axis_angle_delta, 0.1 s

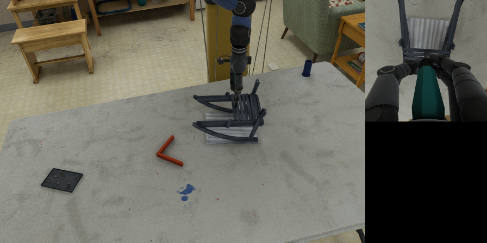R 830 -306 231, 0 -1 -100, -97 26 0, 18, tips 0 -23 176, 15 16 177, -15 18 177. Base. Camera 1867 -725 1038, -74 12 -66, 22 97 -7

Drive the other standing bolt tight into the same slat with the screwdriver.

position: -0.1 0.0 -0.2; gripper: 0.3; thumb: 0.0 2.2 -0.9; index: 0.0 -1.6 -0.7; middle: 0.0 -1.9 -0.8
